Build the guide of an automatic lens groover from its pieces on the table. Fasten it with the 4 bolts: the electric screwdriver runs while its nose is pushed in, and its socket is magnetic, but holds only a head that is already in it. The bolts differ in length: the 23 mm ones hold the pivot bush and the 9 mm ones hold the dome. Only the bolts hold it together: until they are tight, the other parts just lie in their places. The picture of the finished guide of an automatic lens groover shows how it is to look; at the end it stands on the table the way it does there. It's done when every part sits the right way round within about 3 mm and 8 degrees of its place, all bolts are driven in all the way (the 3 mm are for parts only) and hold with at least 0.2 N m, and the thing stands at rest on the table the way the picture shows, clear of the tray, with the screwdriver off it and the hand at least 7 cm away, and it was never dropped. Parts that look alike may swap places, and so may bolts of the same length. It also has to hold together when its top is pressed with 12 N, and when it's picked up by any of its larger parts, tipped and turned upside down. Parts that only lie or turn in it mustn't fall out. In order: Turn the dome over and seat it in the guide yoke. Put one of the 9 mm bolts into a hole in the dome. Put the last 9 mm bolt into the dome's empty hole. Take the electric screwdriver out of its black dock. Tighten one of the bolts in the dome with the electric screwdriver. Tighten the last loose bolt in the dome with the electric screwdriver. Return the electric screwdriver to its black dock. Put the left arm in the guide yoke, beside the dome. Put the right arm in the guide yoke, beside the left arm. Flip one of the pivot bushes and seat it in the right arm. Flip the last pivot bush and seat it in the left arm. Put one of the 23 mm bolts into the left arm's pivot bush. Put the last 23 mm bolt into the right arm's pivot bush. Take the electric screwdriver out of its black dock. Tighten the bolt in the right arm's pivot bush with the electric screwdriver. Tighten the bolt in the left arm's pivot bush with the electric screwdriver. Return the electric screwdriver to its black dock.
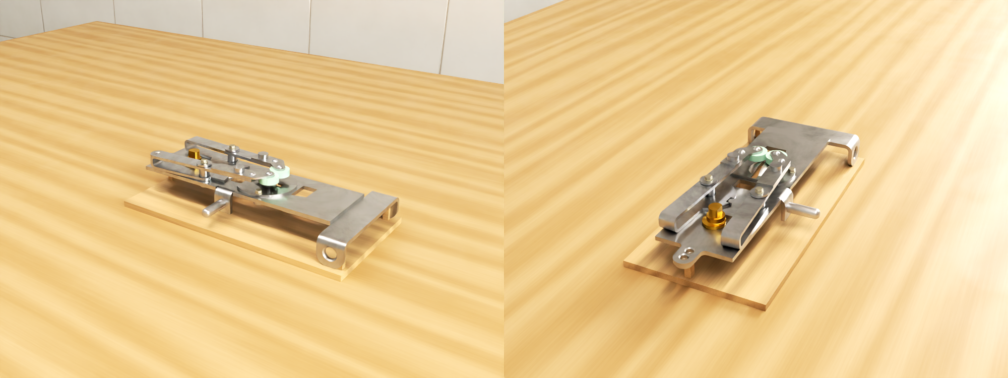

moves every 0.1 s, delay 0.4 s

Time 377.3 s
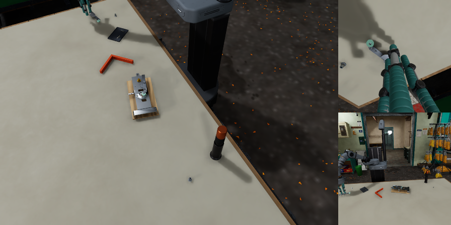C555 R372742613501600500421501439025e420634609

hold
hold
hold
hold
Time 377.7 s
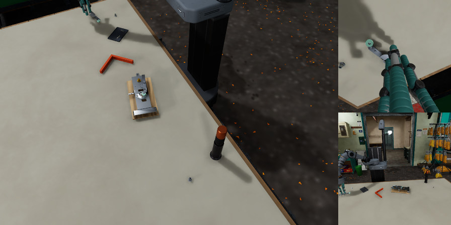C555 R372742613500600500421500438024e420634610

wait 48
R500501500500500500495
R500507500
R500515499500500500488
R499523499
R500526500500499500500
R501521501
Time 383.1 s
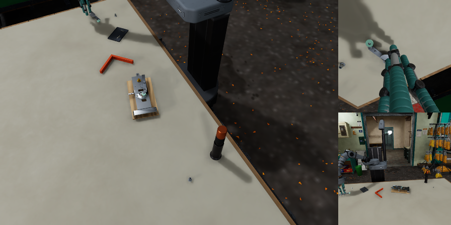C555 R372742613500600500421500438020e420634610

R502512502500500500500
R504504503
R505499504
R505495504
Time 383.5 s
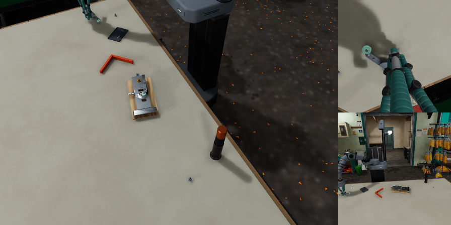C555 R372752612500600500422500438012e418639610

R506494505
R506494505
R506495505
R506496505
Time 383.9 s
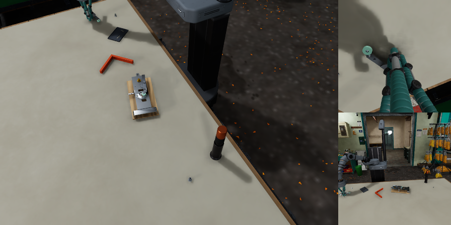C555 R374753614500600500422500438012e417640611

R506496505
R507497505
R506497505
R506498505
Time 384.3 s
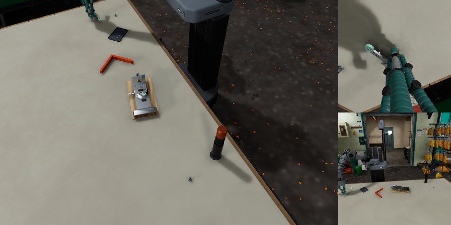C555 R376751616500600500422500438012e419637612

R507500505
R508501505
R507501505
R507501506
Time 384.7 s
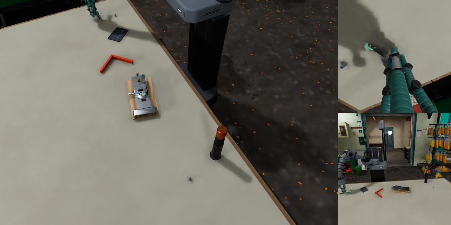C555 R379749618500600500422500438012e421634614

R507501506
R507501506
R507501505
R507500505
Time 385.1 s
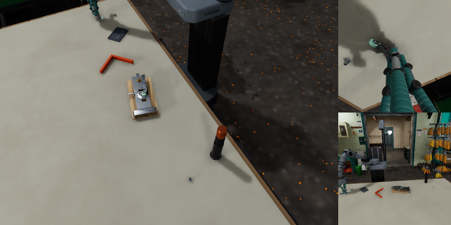C555 R382750620500600500422500438012e422633616

R507499505
R506497505
R505494504500501500509
R503491502500505500500
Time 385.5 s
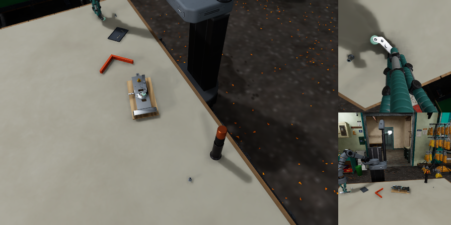C555 R385750623500600500422500438012e424632618

R501490501500510500520
R500491501500515500500
R501493501500518499511
R500495502500520499500
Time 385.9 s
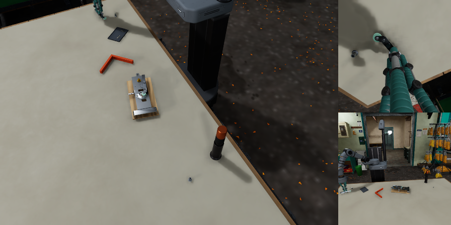C555 R388748625500600500421500439018e425630619

R500497502500523500500
R501498501500525500500
R501499501500526500500
R501499501500526500500
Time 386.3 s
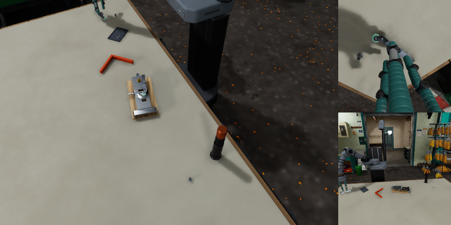C555 R388744625500600500409500459038e427627619

R500499502500526500500
R500499502500527500500
R500499502500526500500
R501499501500522500500
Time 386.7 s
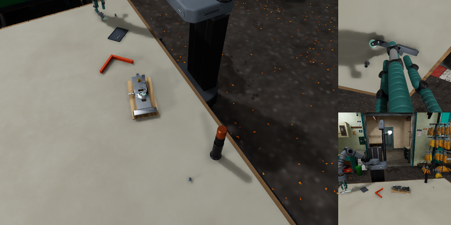C555 R388744626500600500400500497038e427626619

R500499501500517500500
R500500501500510500500
hold
R500500500
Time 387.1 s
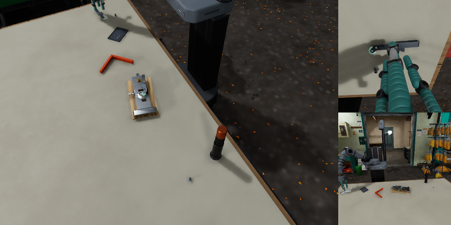C555 R388743627500600500405500531038e427626619

hold
hold
hold
hold
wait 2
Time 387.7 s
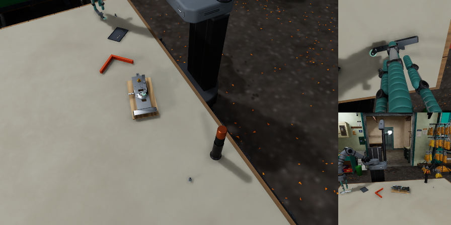C555 R388743627500600500412500547038e427625619

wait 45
R500504499
R499510499
R499517499
R499522499
R499519499
R499512499
R500506499
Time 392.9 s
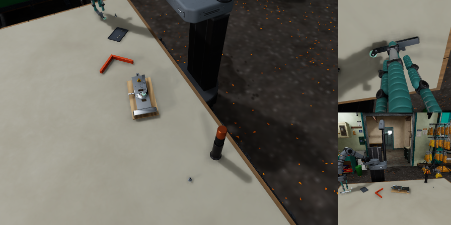C555 R388745627500600500412500547038e426627619

hold
R500500500
hold
R500500500500500500481
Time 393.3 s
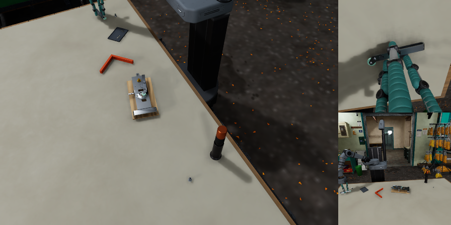C555 R388752626500600500412500547038e423632619

hold
hold
hold
hold
hold
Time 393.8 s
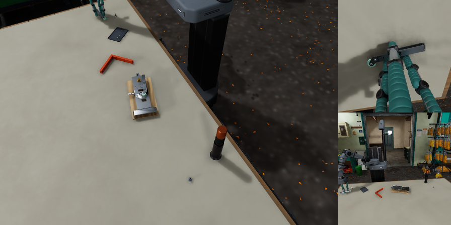C555 R388753626500600500412500547038e423632619

R500500500500500500493
R500500500500500500504
hold
hold
hold
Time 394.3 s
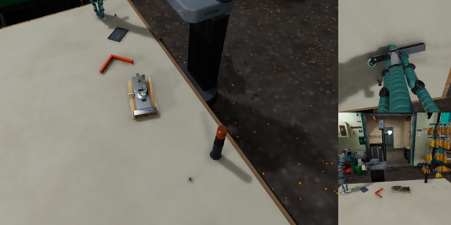C555 R388753626500600500412500547024e423632619

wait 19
R500497500
R500492500
R503488495
R506484486500501500500
R511485474500502499500
R516490464500502499500
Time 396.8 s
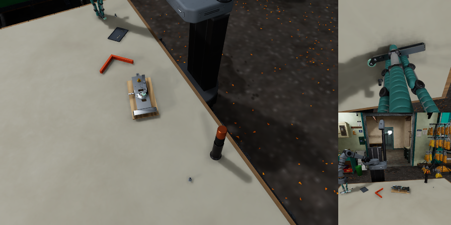C555 R388753626500600500412500547023e423632619

R518494457500502500500
R519494453500502500500
R519494452500502499500
R520495453500502499500
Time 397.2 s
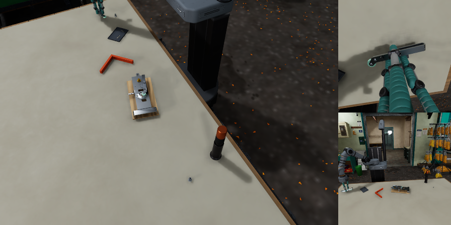C555 R389747622499600500412500548023e426626614

R520495453500502499500
R519495453499503499500
R519495453
R519495453499502499500
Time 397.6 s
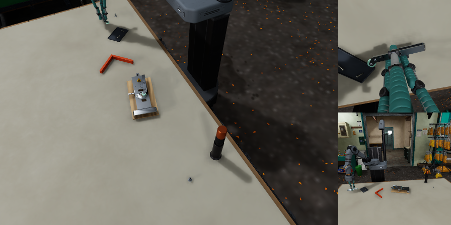C555 R398744603499600500414499550023e429619600

R519494452500502500500
R520495452500502500500
R520496453500502500500
R519496454499503499500
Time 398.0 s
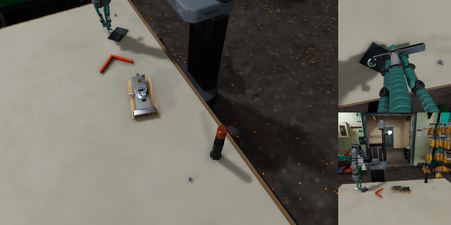C555 R407742580500600500416500554023e433615585

R519496454
R519496453499502500500
R520495452500502500500
R520495452500502500500
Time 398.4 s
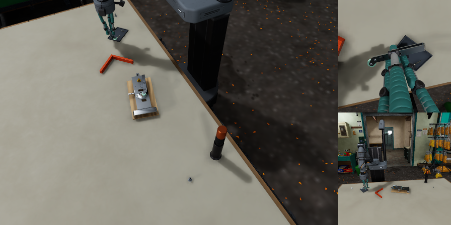C555 R416740559500600501418499557023e439613569

R520495453500502500500
R519496454499502500500
R519496453499503500500
R520496453
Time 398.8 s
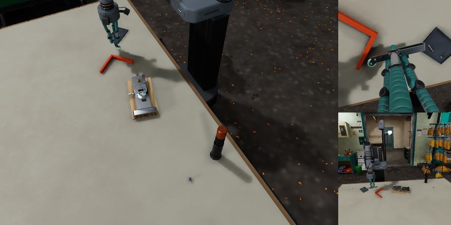C555 R424738539500600500420500560023e446612554

R520495453500502500500
R519495453499502500500
R519495453499502500500
R519496453499502500500
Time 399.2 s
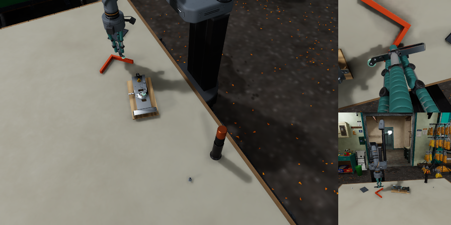C555 R432736521500600500422500562023e454612541

R519497453499502500500
R519498453499502500500
R519500454499502500500
R518504456499502500500
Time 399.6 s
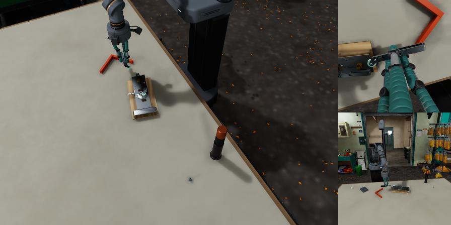C555 R442734498500600500424500565023e462614528

R515511465499502500500
R510517476
R505517486
R501513494
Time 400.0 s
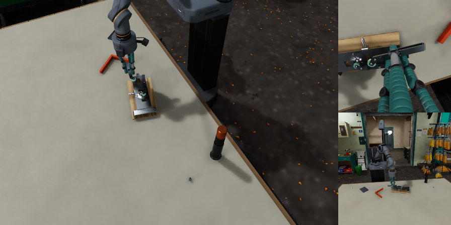C555 R450733477501600500426500568023e469619516

R500507499
hold
R500500501
hold
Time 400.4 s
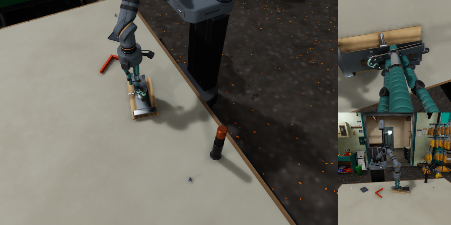C555 R455739466501600501428500569023e472627507

hold
hold
hold
hold
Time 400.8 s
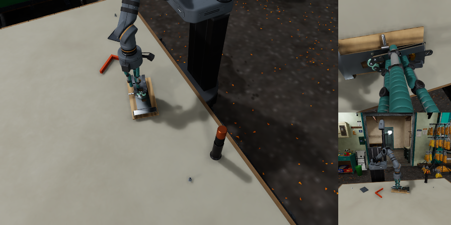C555 R455742465501600499428501569023e471628506

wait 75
R500501500500501500500
R500503500
R500505501
R501506501501501500500
R502505501
R503502501
hold
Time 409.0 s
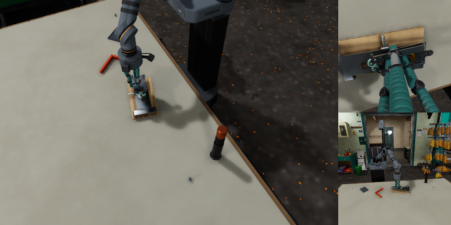C555 R455743465501600499428501570023e471628506

hold
R500499500
hold
hold
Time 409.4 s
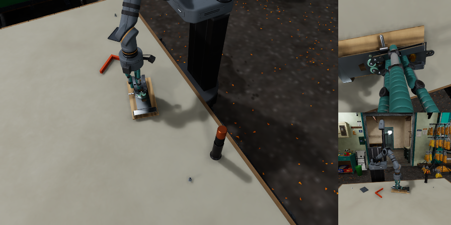C555 R456744466501600501429500570023e471629505

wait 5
R500500500
R500502500e498503502
R500504500
R500504500
R500500500
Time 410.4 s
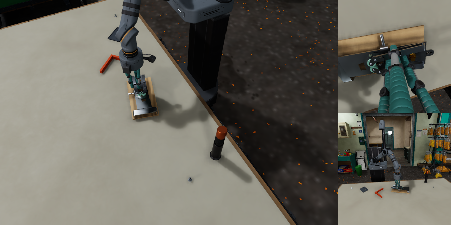C555 R456744466501600500429500570023e472629505

hold
hold
hold
hold
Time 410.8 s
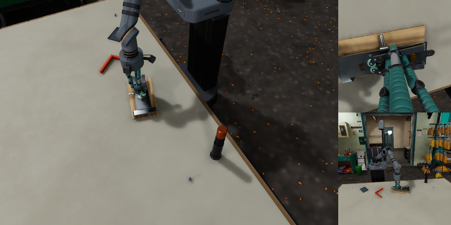C555 R456745466500600500429500570023e471630505

R500500500500500500515
R500500500500500500507
hold
hold
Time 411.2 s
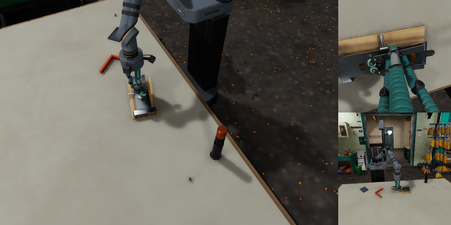C555 R456745466501600500429500570023e471630506

R500499500
R500496500
R500492500500500500503
R500485500
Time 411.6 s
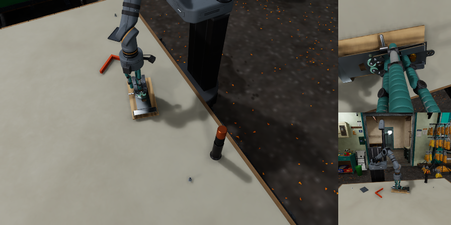C555 R456745466501600500429500570030e471630506

R500480501500500500507
R500480501
R500484500
R500491499
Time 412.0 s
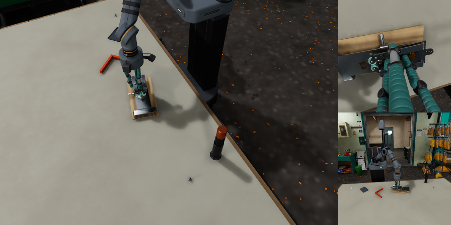C555 R456742466501600500429500570034e471629506

hold
hold
hold
hold
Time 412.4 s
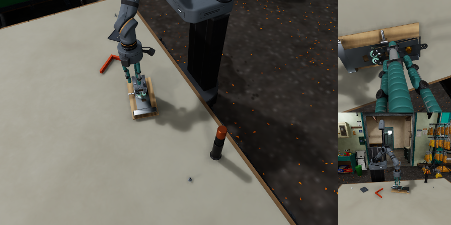C555 R456734466500600500429500570038e472624509

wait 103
B500504500
B500512500
B500521500
B500530500
B500538500
B500545500
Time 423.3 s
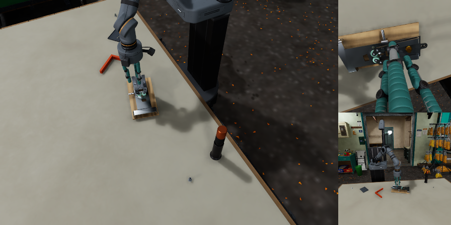C555 R456734466501600500429500570038e473624509

B501552500
B501558499
B500562499
B500565500
